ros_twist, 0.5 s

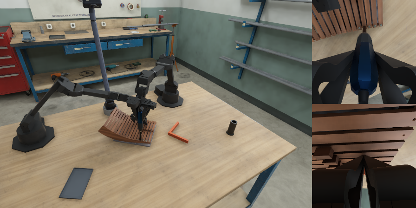R 282 140 48, 37 44 -82, -77 64 0, 0. L 386 51 187, 12 -16 -98, 80 60 0, 27. Camera 1048 -253 751, -72 43 -54, 49 87 4

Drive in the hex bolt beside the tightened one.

right_twist: {linear: {x: 0.000, y: 0.000, z: 0.000}, angular: {x: 0.00, y: 0.00, z: 0.00}}
right_gripper: {position: 0.000}
left_twist: {linear: {x: 0.000, y: 0.000, z: -0.002}, angular: {x: 0.00, y: 0.00, z: 0.00}}
left_gripper: {position: 0.022}
